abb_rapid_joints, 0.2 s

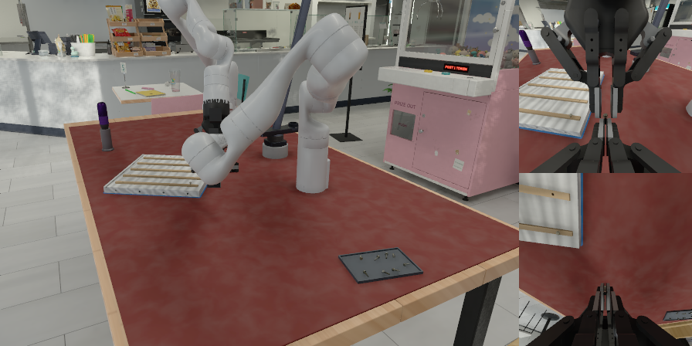R joints 40 52 -48 81 57 44 142, 351 277 141, 18 38 -91, -91 42 0, 12. L joints -57 69 -48 98 -2 74 129, 366 307 107, -38 -82 -42, -91 42 0, 2. Camera 730 1251 489, -44 -82 -36, -88 47 0
T_ROB_R: MoveAbsJ [39.6,51.7,-47.6,80.9,56.8,43.8,141.7], vmax, fine, tool0;
T_ROB_R: g_MoveTo 12.2;
T_ROB_L: MoveAbsJ [-57.2,69.1,-48.4,97.9,-1.6,73.9,129.0], vmax, fine, tool0;
T_ROB_L: g_MoveTo 1.9;

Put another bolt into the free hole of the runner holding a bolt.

T_ROB_R: MoveAbsJ [39.7,51.8,-47.6,80.7,56.8,43.9,141.8], vmax, fine, tool0;
T_ROB_L: g_MoveTo 0.4;
